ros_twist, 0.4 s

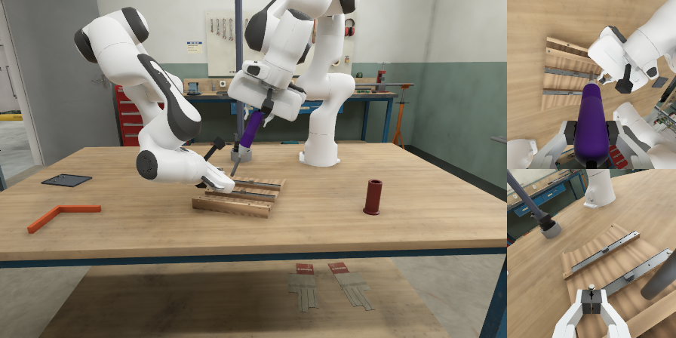R 454 -70 863, -76 54 -35, 64 70 -32, 2. L 513 45 1041, -14 -38 -92, 3 -93 38, 33. Camera 1343 5 1186, -94 4 -33, 4 100 0

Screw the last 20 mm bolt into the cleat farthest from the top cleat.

right_twist: {linear: {x: 0.000, y: 0.000, z: 0.000}, angular: {x: 0.00, y: 0.00, z: 0.00}}
right_gripper: {position: 0.000}
left_twist: {linear: {x: -0.136, y: -0.027, z: 0.052}, angular: {x: -0.10, y: -0.29, z: 0.06}}
left_gripper: {position: 0.000}
